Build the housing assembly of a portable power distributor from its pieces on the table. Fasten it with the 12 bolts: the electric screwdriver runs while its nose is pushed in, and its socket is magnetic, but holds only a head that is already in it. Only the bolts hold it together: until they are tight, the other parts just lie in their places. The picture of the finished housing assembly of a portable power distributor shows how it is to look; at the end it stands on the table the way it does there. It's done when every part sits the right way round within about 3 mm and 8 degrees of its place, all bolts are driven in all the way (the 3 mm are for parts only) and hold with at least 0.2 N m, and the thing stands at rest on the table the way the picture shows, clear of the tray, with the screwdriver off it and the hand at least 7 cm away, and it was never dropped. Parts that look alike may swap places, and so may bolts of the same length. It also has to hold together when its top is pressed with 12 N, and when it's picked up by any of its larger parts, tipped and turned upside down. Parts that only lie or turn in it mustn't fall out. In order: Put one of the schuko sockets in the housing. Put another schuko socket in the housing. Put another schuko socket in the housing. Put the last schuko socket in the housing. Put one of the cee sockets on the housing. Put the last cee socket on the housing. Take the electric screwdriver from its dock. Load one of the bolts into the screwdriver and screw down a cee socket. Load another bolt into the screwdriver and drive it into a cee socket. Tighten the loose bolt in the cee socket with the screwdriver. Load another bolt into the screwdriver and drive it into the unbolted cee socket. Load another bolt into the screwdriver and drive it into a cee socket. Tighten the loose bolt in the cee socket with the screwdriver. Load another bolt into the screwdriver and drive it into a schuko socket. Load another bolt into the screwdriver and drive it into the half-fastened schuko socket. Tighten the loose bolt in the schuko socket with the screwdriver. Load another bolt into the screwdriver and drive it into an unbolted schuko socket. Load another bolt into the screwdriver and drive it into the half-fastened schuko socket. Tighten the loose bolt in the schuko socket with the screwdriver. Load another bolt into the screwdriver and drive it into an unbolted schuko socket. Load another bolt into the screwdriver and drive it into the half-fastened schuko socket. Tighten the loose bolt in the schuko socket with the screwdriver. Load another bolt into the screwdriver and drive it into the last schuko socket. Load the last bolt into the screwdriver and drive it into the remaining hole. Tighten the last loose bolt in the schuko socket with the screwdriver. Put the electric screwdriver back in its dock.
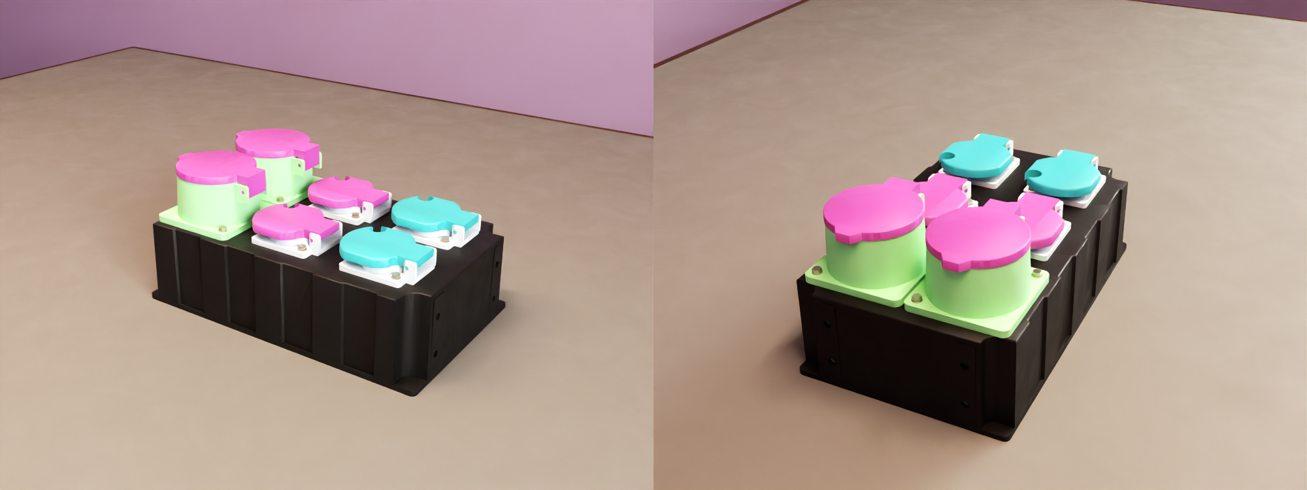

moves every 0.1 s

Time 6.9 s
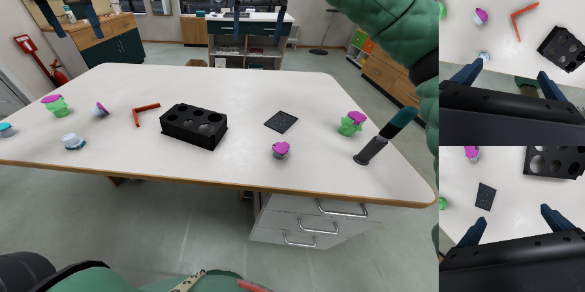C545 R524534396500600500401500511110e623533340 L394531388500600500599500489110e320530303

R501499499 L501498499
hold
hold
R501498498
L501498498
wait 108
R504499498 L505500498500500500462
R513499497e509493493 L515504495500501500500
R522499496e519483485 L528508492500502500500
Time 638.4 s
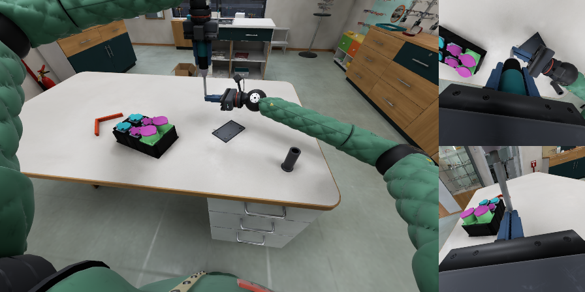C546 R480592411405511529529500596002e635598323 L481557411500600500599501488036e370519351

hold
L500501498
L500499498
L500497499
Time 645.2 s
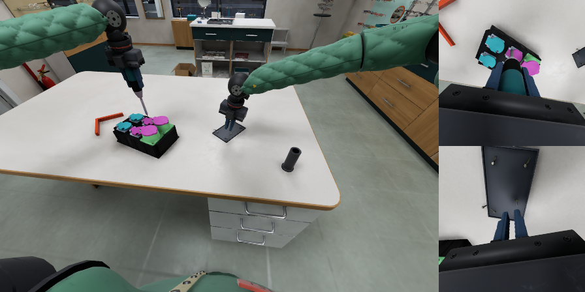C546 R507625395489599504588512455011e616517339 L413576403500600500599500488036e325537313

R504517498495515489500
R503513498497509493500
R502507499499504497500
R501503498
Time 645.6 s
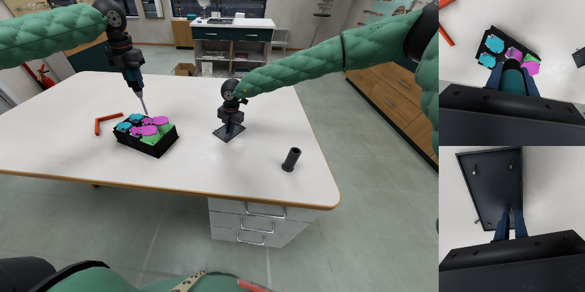C546 R508631394500600500581500441011e608516343 L413576403500600500599500488036e326537313

hold
R501499499
hold
hold
hold
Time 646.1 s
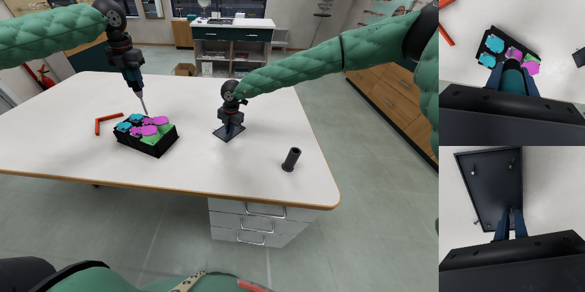C546 R508631394500600500581500441011e608516343 L413576403500600500599500488036e325537313

hold
hold
hold
hold
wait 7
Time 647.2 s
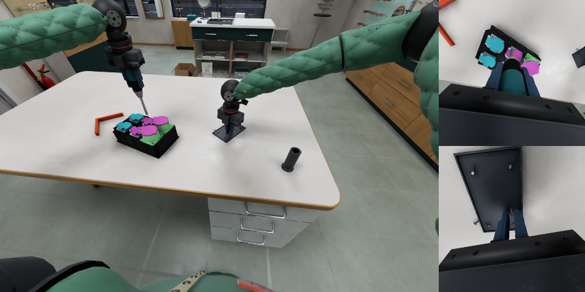C546 R508631394500600500581500441011e608516343 L413576403500600500599500488036e325537313

hold
hold
hold
hold
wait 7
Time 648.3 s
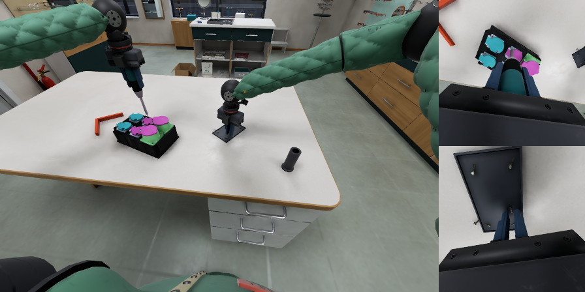C546 R508631394500600500581500441011e608516343 L413576403500600500599500488036e325537313

hold
hold
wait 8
R501499499 L501499499
R501500499 L501503499
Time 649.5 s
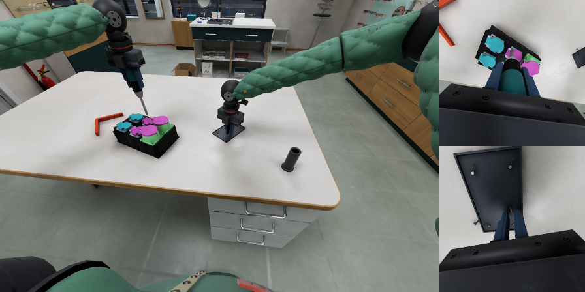C546 R508631395500600500581500441011e608517343 L413576403500600500599500488036e325537313

R501502499e493504504 L501506499
R501503499 L501507499
R501503499 L501506498
R501503499 L501503498
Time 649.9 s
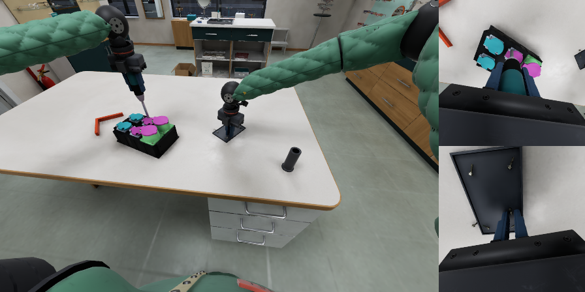C546 R508633394500600500581500441011e607516343 L413580403500600500599500488036e325539313

R501502499 L501500498e503499504
L501499499
L501498499
hold
